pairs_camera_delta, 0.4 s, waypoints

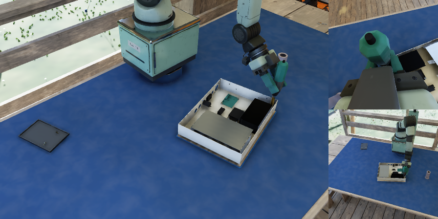R 395 -79 1120, 50 86 3, -75 45 -49, 38. Camera 830, 0 -74 -68

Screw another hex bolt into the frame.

position x=-2 y=-48 z=-48 rotation rx=+1.0 ry=+2.2 rz=+1.8 grip=-38
